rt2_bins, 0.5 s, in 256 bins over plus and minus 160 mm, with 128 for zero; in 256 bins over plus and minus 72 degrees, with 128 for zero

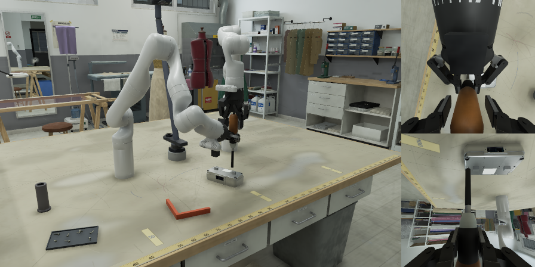R 472 -18 229, -27 87 -42, -96 -29 0, 30. L 469 -13 291, 0 0 -100, -96 -30 0, 59. Camera 1424 -866 599, -78 56 -27, 58 81 0

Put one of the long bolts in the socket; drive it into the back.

0 128 128 128 128 128 128 210 128 128 128 128 128 128 196
